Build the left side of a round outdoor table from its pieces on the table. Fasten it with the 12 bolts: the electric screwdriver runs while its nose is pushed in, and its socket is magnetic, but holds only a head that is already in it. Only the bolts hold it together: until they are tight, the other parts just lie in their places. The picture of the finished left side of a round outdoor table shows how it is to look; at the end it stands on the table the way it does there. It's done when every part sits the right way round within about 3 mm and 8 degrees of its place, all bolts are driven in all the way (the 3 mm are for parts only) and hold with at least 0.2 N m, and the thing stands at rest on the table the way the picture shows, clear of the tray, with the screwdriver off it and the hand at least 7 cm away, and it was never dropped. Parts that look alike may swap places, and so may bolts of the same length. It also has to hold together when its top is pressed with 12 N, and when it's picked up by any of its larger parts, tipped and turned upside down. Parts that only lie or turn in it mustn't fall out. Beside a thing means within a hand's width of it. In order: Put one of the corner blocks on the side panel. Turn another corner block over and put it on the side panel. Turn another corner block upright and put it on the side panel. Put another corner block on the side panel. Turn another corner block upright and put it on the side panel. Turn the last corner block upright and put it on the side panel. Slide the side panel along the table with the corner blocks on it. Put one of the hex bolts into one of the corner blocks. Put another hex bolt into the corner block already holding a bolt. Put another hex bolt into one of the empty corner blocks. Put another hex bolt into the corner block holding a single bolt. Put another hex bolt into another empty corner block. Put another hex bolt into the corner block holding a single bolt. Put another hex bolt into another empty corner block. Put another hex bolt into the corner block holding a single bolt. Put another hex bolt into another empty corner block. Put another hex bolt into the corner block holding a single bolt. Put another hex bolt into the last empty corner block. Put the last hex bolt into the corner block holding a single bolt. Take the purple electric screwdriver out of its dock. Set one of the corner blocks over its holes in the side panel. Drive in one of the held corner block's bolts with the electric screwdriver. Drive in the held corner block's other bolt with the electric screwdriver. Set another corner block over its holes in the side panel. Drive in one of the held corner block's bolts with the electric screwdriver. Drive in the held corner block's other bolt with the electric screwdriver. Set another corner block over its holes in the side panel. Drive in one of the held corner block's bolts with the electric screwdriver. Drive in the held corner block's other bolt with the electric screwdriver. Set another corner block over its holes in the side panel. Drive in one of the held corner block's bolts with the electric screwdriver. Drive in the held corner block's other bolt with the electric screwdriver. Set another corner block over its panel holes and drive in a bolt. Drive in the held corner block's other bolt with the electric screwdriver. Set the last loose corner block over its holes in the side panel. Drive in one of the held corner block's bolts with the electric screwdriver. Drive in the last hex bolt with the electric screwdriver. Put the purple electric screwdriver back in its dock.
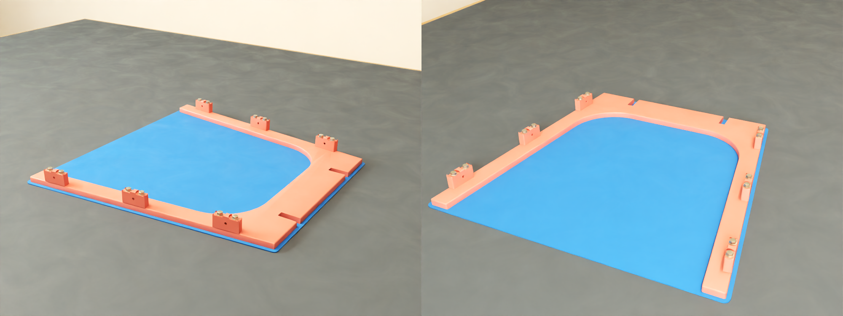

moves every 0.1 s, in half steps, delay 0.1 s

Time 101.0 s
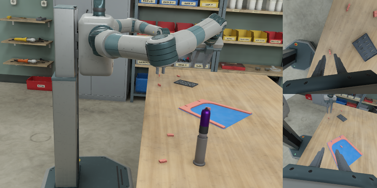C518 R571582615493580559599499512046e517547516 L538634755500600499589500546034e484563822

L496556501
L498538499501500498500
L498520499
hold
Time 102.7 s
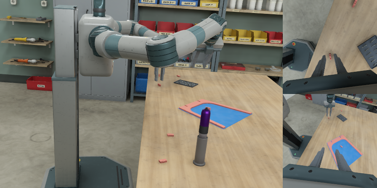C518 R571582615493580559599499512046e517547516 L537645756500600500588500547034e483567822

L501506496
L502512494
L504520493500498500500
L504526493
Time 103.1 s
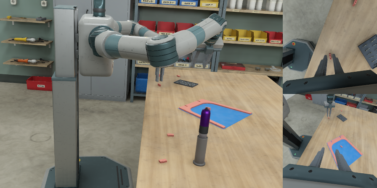C518 R571582615493580559599499512046e517547516 L537647756500600500588500547022e484567822

L503530495
L502528494
L501522496
L499514498
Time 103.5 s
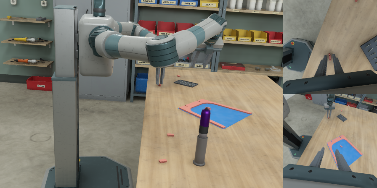C518 R571582615493580559599499512046e517547516 L538651755500600500588500548022e486569821

L498508499
hold
hold
L498498499500500500478
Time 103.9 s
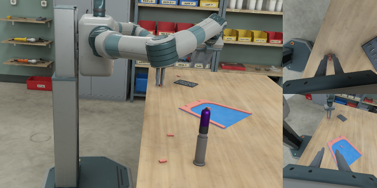C518 R571582615493580559599499512046e517547516 L538653755500600500588500548022e486570820

hold
hold
hold
hold
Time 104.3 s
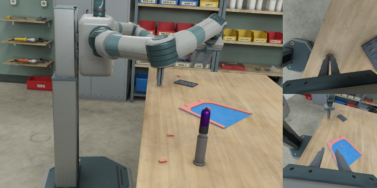C518 R571582615493580559599499512046e517547516 L538653755500600500588500548007e486570820

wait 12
R497500503 L500494500
R499502510 L498484499
R500506523 L499468498
R502512538498500499500 L500448494498498499500
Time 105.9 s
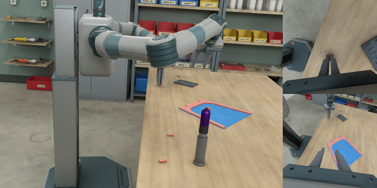C518 R571582615493580559599499512046e517547516 L538652755500600500588500548007e486570820

R503516552496500501500 L506434485492494500500
R503522565 L513424468482486499500
R503524575496500499500e551488543 L522422448469478500500e499474502
R504526580494500498500 L533428424456468501500
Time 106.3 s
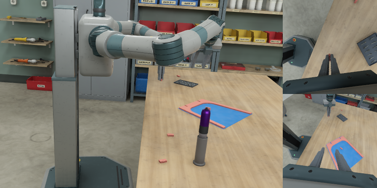C518 R572585624493581558599500512046e523547520 L540641751500600494585503552007e485567821

R505524582 L539434407448462503500
R506524580494502498500 L545440394441458505500
R506526580 L548440389438458508500
R506526580494500498500 L549438387435458512500
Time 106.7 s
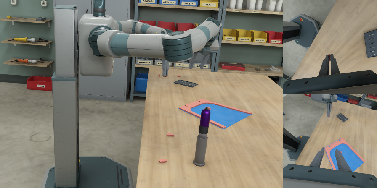C518 R573590638493583555599500512046e531545528 L547630736503594466572522566007e486565821

R504524580 L546436388434458515500e512524493
R504524580494500498500e553490566 L546438390433460519500
R504526578 L545438392434462524500
R505524576496500499500 L547434393433466526500
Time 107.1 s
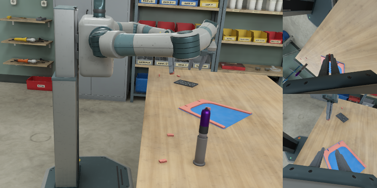C518 R574595651494585552599500512046e540545538 L555620718506576435553553567007e488569820

R502530571496500499500 L545436394432470529500
R501534565496500499500 L547434394432472531500
R500538554 L547434394431476533500
R497540543 L546432396432480536500
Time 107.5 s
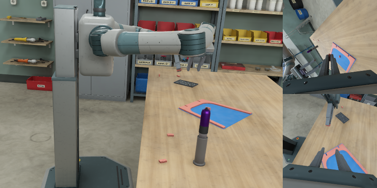C518 R575600663494586550599500512046e548544549 L563609700509547412530582548007e492575817

R496540532e519512530 L545434400435484534500
R495538526 L543438408439488533500
R496534522 L535446422447490529500
R496526515 L528460441459494522500
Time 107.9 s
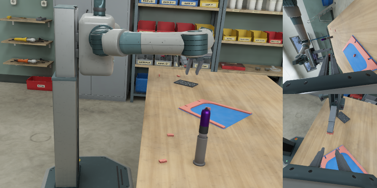C518 R574607669494587550599500512046e551545554 L571599684510515402509598516007e499589809

R497518512 L517472461471496515500
L508484477483498508500
L501492490
hold
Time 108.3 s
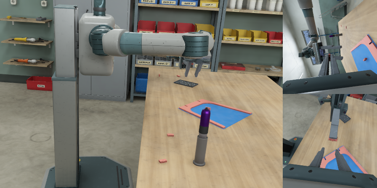C518 R574610671494586550599500512046e552547556 L574594678512500401500600500007e502599802

hold
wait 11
R498498499502500501500
R498494501508500500500
R498490501518500503500
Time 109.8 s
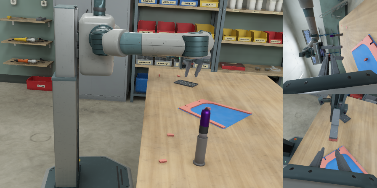C518 R574610671494586550599500512046e552547556 L574594678512500401500600500007e502599802

R497484503530500504500
R497478505542500505500
R498474508554500506500 L499498498
R498468508562500506500
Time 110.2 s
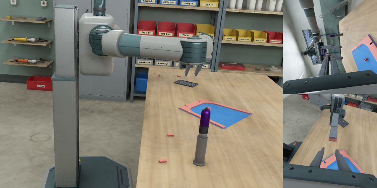C518 R574608672492578562599500512046e550553550 L574594678512500401500600500007e502599802

R498464506566502507500
R499464504568502508500
R501462502568502508500
R501462502566500507500
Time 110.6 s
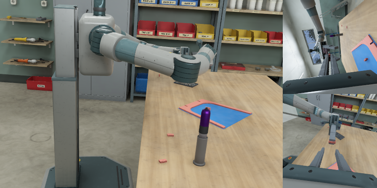C518 R574603673489551585599500512046e542571540 L574594678512500401500600500007e502599802

R501462502564500507500
R500466506559502505494
R498472514548502505500
R497480520536502503500
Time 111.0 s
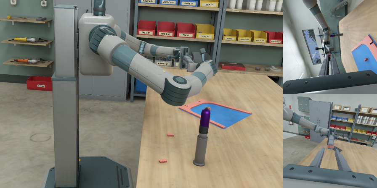C518 R574597674488518598599500512042e534592538 L574594678512500401500600500007e502599802

R495486526522500502500e497550528
R495490528512500501500
R496494524
R495498517
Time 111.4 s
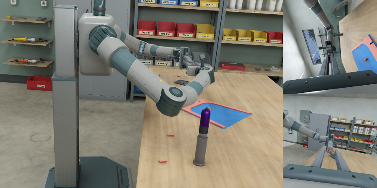C518 R574594677488502599599500512040e532602542 L574594678512500401500600500007e502599802

hold
R497498503500500500460
R498498501
hold
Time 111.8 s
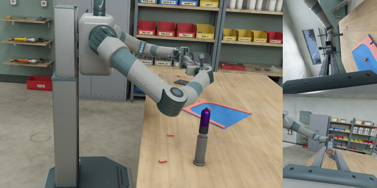C518 R574594679488501599599500512040e533603543 L574594678512500401500600500007e502599802

hold
hold
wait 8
L498498499500500500515
L498498499500500500513
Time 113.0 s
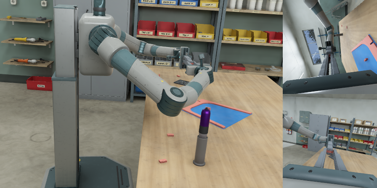C518 R574594679488501599599500512028e533603543 L574594678512500401500600500007e502599802

hold
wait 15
L498498501
R498498493 L497498510
R500498484 L496498522
